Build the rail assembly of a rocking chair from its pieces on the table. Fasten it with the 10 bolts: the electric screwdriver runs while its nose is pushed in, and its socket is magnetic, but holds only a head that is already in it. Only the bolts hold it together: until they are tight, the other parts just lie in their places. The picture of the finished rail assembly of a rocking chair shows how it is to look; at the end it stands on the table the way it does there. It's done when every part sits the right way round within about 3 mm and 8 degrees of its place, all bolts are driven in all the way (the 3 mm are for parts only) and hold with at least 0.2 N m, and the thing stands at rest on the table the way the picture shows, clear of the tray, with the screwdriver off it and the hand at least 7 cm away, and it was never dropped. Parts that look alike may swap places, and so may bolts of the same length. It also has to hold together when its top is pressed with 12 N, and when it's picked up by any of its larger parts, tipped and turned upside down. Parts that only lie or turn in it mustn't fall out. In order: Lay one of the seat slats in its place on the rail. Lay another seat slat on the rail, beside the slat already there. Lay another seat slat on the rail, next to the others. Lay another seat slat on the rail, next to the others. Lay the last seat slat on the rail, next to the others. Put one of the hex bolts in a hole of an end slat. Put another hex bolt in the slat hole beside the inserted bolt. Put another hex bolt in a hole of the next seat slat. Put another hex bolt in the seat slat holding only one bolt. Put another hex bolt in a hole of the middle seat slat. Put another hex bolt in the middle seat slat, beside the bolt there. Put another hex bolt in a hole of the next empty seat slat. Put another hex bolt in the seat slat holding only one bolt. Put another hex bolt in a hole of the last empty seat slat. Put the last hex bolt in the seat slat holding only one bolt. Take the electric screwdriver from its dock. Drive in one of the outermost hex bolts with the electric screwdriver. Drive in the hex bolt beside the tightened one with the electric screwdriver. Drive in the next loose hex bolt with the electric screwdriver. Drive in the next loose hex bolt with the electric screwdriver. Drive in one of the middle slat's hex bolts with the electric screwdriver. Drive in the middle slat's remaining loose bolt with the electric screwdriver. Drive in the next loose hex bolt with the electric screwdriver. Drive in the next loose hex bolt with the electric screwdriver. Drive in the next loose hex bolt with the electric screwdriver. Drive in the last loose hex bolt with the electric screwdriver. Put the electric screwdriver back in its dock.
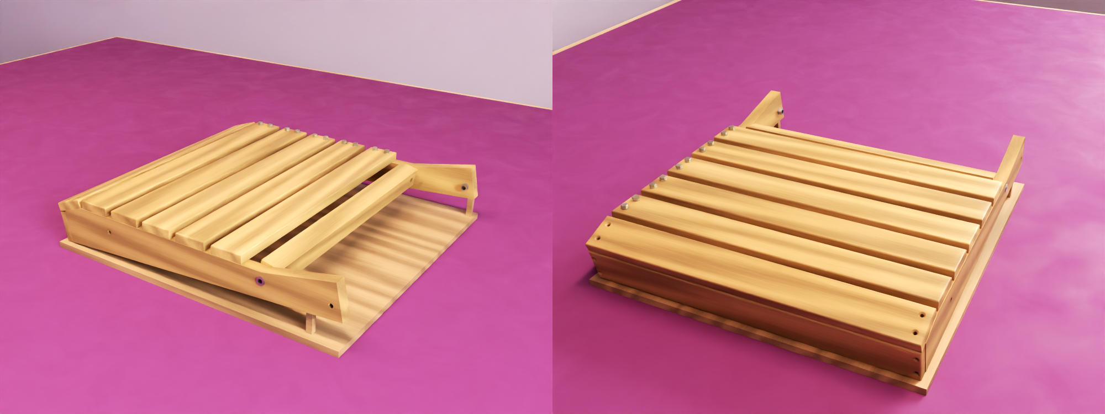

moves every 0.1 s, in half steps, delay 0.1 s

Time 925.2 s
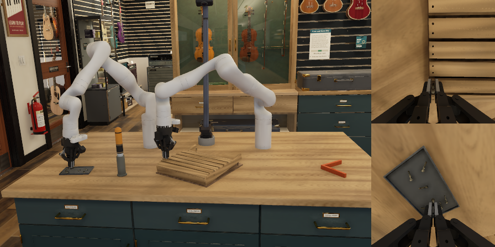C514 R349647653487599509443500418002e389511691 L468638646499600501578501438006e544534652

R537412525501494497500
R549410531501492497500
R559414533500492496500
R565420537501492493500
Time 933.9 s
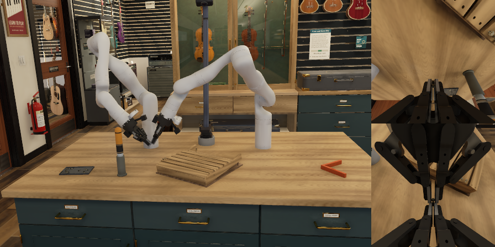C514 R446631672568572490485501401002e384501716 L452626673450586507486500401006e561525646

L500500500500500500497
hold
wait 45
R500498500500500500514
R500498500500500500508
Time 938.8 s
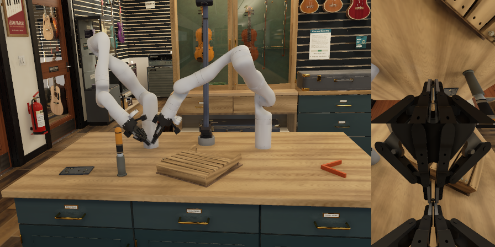C514 R446631672568572490485501401002e384501716 L452626673450586507486500401006e561525646

L500502500
hold
hold
hold
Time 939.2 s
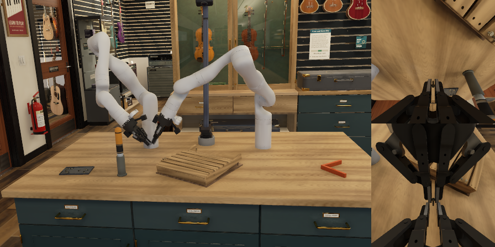C514 R446631672568572490485501401014e384501716 L452626672450586507486500401006e562525646

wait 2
R498496501
R490488502
R476476504503502501496 L502498499
R457462506508508503500 L508492499
R442456508514514507500 L514480496502498499500
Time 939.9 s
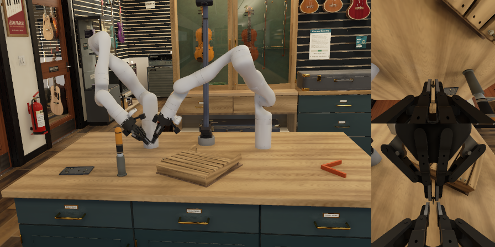C514 R444628672568572490485501401014e386499718 L452626673450586507486500401006e561525646

R437460506519520509500 L518466487504490494500
R441468505523524512500 L522470481508480488500
R443478504525526511500 L520476476511474484500
R442486502523528512500 L519484478512472482500
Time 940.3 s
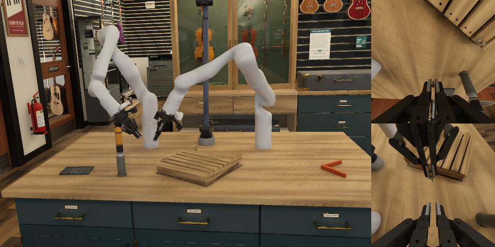C514 R431620674562578491471512405010e397491725 L456620670453588506493503400006e565522647

R439494501523528512500 L520492480512470482500
R440498498523528512500 L518498481512468482500
R439502496521530513500 L518502477509468481500
R440506494520530515500 L519504478509470481500
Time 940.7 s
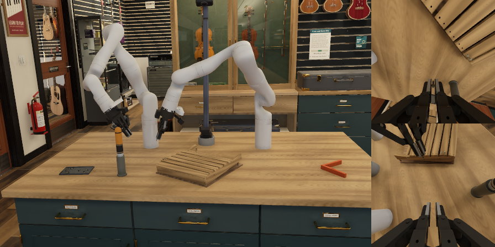C514 R417618675553584492448525418010e403489725 L460619665465593504519512403006e562520650

R444510492519530513500 L519506478507470482500
R444514492519530513500 L521510478505468482500
R446518491517530514500 L518510481505468482500
R445518490515532515500 L520510476503468483500
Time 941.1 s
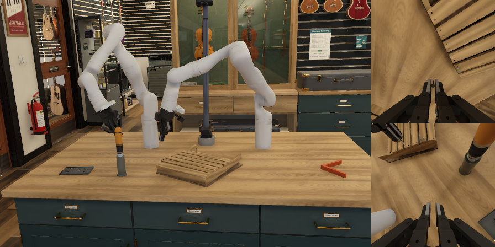C514 R406620674544589493431529433010e404489723 L464620661475597503539513409006e559520652

R444518488515532513500 L519514478503468483500
R443518486515532513500 L519518478501468482500
R447518484513532514500 L519520478501468482500
R446518482513532514500 L517524479502468484500
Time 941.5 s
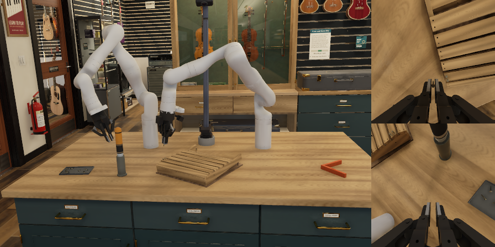C514 R394623672534594495415528455010e403491718 L468623656487599501561508421006e554521654

R444522481511534515500 L515528480500472485500
R445524479511534515500 L513530485499478487500
R446526478511532515500 L509528491499486492500
R447528475509532516500 L506526493498492496500
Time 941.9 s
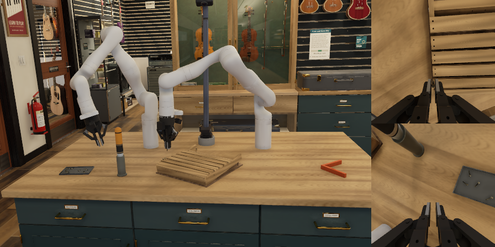C514 R383628668524597496405522479010e402493712 L471628652498600499576501435006e548525656

R447534474507534516500 L502520499
R449540475507534516500 L501514502
R448548471507534515500 L502508499
R449552468505534515500
